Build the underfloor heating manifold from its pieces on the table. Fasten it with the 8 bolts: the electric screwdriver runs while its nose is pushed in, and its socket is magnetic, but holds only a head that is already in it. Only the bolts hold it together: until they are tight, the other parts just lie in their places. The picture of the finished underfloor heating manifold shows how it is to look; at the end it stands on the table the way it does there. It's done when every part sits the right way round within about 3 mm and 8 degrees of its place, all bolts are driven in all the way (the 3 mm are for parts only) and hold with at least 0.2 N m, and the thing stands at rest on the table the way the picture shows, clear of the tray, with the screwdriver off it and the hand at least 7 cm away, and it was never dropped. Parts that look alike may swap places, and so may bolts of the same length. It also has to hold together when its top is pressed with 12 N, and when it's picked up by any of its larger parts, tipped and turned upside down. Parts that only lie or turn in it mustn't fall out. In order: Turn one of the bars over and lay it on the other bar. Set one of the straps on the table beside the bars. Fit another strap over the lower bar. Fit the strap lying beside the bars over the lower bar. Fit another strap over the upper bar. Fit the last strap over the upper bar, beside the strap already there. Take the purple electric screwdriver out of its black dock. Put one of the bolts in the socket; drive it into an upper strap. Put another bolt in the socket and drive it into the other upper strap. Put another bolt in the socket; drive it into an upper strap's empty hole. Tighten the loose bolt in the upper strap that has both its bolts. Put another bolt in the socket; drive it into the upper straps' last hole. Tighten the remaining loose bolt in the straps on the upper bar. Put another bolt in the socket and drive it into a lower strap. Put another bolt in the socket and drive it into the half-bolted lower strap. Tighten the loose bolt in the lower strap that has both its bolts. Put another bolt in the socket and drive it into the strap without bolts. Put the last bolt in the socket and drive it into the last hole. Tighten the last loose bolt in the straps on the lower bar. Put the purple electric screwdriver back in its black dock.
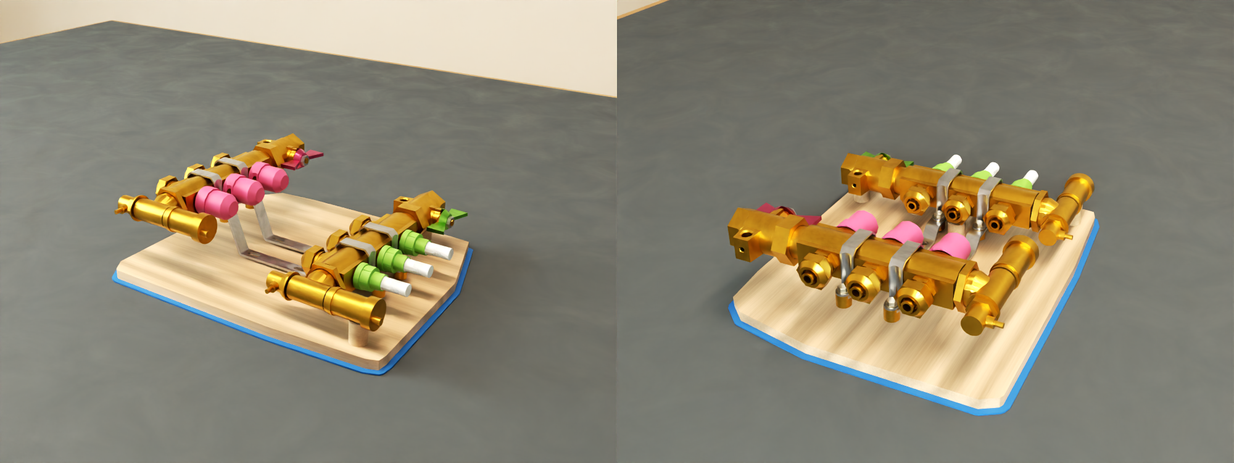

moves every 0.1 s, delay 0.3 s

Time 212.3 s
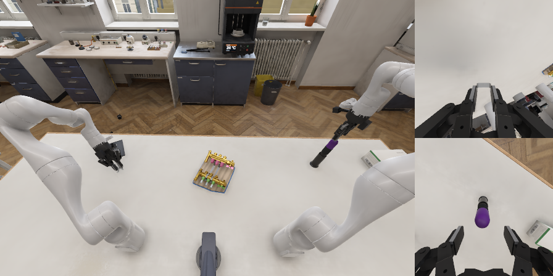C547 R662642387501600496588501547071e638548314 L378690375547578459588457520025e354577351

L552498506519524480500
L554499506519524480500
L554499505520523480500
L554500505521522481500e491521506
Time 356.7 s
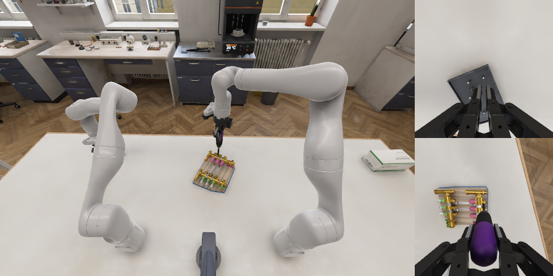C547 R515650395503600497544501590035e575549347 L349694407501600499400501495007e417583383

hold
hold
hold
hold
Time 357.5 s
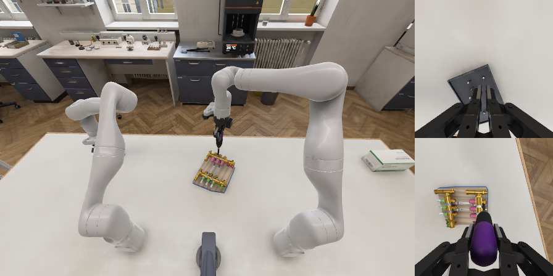C547 R515650395503600497544501590035e575549347 L349694407501600499400501495007e417583383

hold
hold
hold
hold
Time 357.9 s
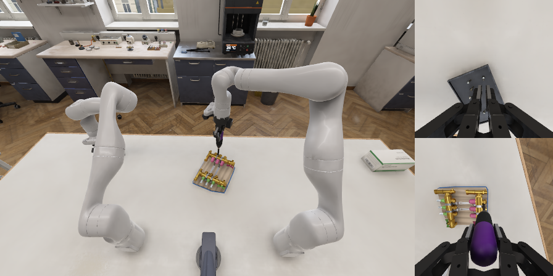C547 R515650395503600497544501590035e575549347 L349694407501600499400501495007e417583383

hold
hold
hold
hold
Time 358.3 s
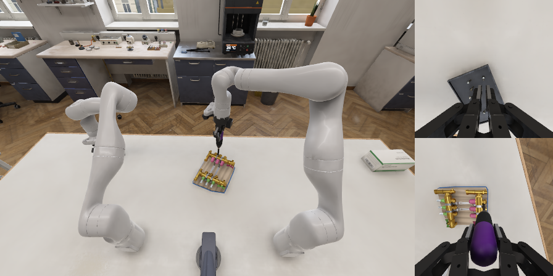C547 R515650395503600497544501590035e575549347 L349694407501600499400501495007e417583383

hold
hold
hold
hold
hold
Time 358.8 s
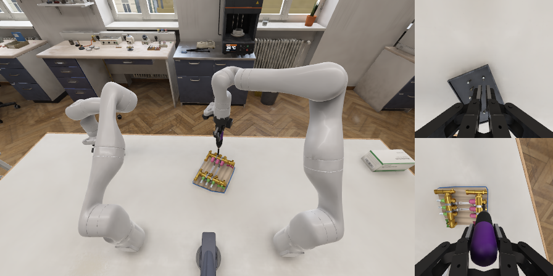C547 R515650395503600497544501590035e575549347 L349694407501600499400501495007e417583383

hold
hold
hold
hold
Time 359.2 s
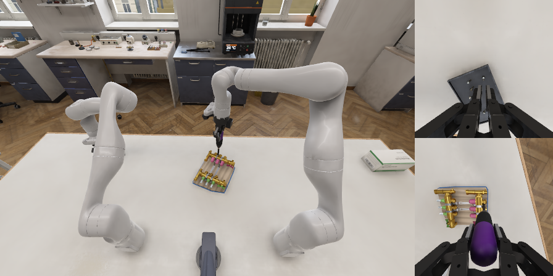C547 R515650395503600497544501590035e575549347 L349694407501600499400501495007e417583383

hold
hold
hold
hold
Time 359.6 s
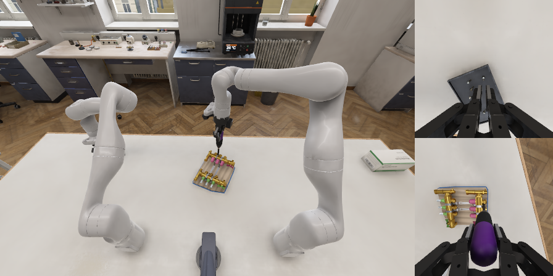C547 R515650395503600497544501590035e575549347 L349694407501600499400501495007e417583383

hold
hold
hold
hold
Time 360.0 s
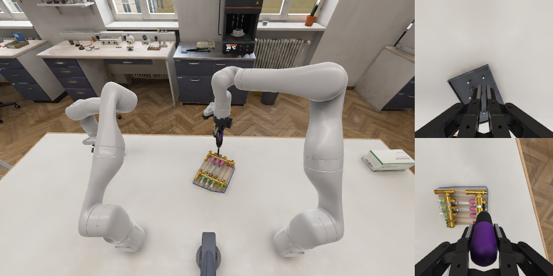C547 R515650395503600497544501590035e575549347 L349694407501600499400501495007e417583383

hold
hold
hold
hold
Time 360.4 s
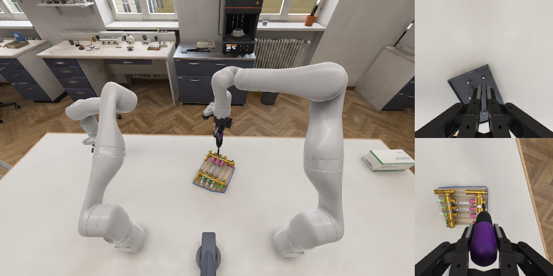C547 R515650395503600497544501590035e575549347 L349694407501600499400501495007e417583383

hold
hold
hold
hold
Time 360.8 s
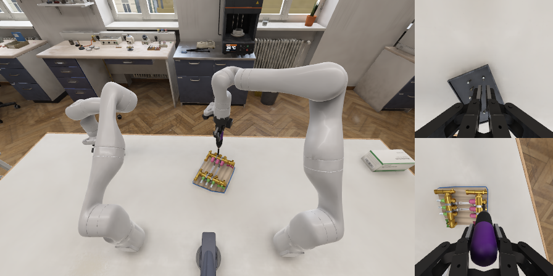C547 R515650395503600497544501590035e575549347 L349694407501600499400501495007e417583383

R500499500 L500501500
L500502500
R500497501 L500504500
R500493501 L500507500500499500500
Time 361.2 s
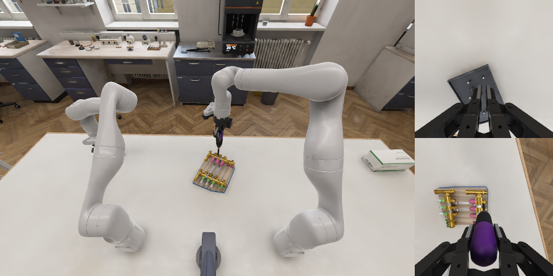C547 R515650395503600497544501590035e575549347 L349694407501600499400501495007e417583383

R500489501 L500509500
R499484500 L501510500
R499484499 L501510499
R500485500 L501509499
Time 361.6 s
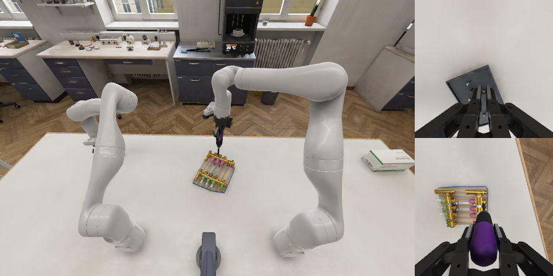C547 R515649395503600497544502590035e575549347 L349697407501600499400501494007e417584383

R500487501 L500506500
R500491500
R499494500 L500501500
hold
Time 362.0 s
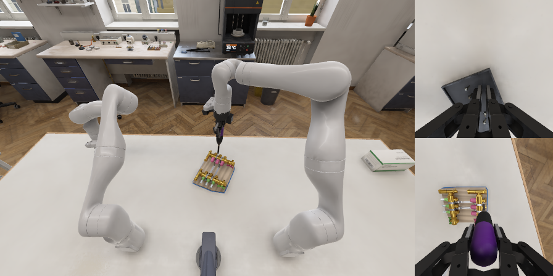C547 R515643395503600497544501590035e575548345 L349701407501600499400501494007e417586385

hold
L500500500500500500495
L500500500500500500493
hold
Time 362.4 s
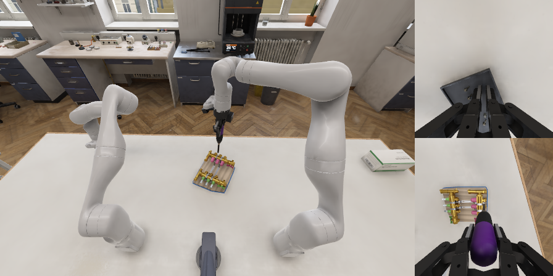C547 R514641395503600497544501590035e575547345 L349701407501600499400501494007e417587385

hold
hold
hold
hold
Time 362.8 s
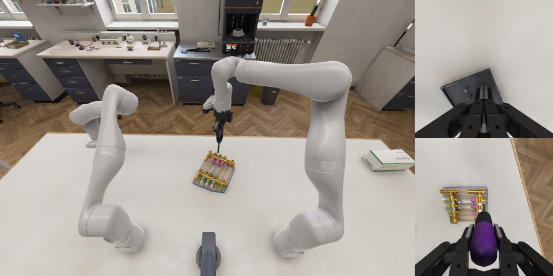C547 R514641395503600497544501590035e575547345 L349701407501600499400501494000e417587385

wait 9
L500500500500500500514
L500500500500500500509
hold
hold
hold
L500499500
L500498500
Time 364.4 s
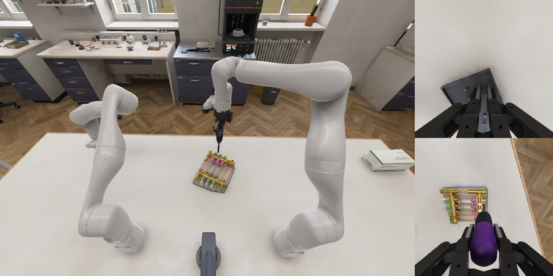C547 R514641395503600497544501590035e575547345 L349701407501600499400501494008e417586385

L500494501
L500490501
L501488500
L501489499
L500490500
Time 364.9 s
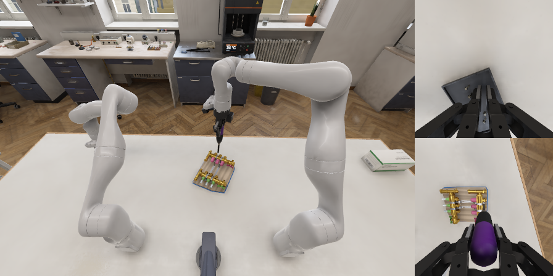C547 R514641395503600497544501590035e575547345 L349699407501600499400501494008e417586384

L499493501
L500497500
hold
hold
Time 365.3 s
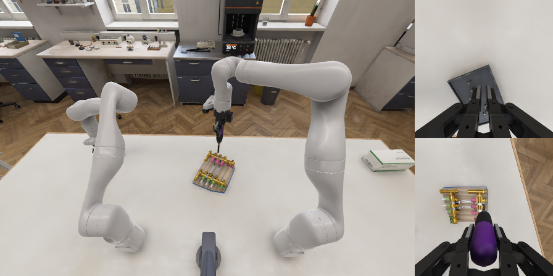C547 R514641395503600497544501590035e575547345 L349695407501600499400501494008e417583383

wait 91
L500499500500502500500
L500499500500505501500
L500497500499511501500
L501496500498519501500
L501495500498526501500e496486492
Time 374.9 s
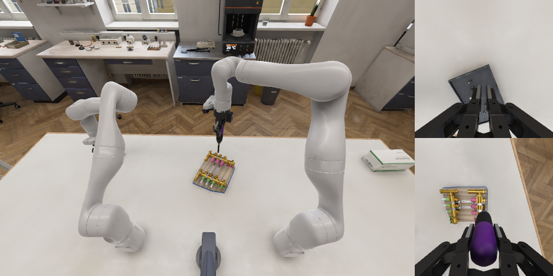C547 R514641395503600497544501590035e575547345 L349694407501600499400501495008e417583383

L502496499497532501500e488476485
L502495499497534501500e482472480
L502495501497534501500e485476482
L501495500497534501500
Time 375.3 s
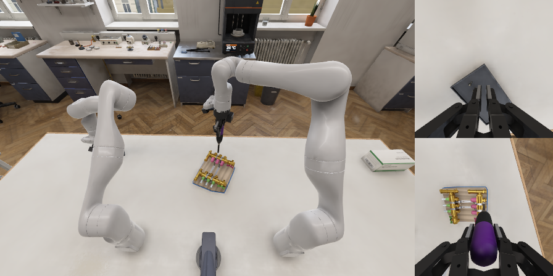C547 R514641395503600497544501590035e575547345 L350693407499600497402500521008e417579381

L502496499496534501500
L502497499496535500500
L502497500495535500500
L501497499494534500500
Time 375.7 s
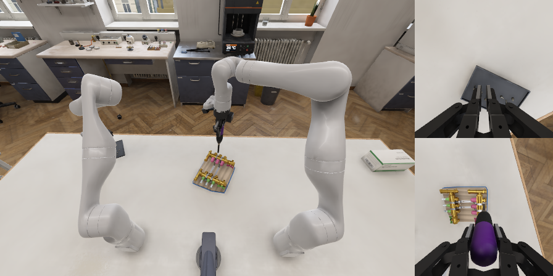C547 R514641395503600497544501590035e575547345 L351691406495600494425500567008e411570374

L503497500495535499500
L502497499495535498500
L502498499494535498500
L503499500494535498500
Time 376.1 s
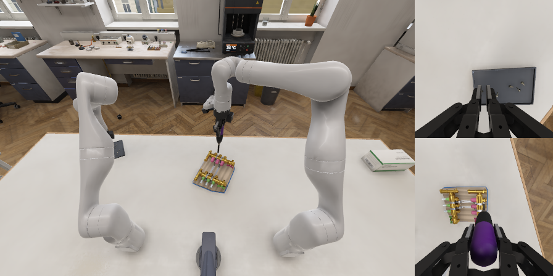C547 R514641395503600497544501590035e575547345 L352690406491599490469506595008e410567372

L503499499493535498500
L502498499493535498500
L502498500493535497500
L501499500493535497500
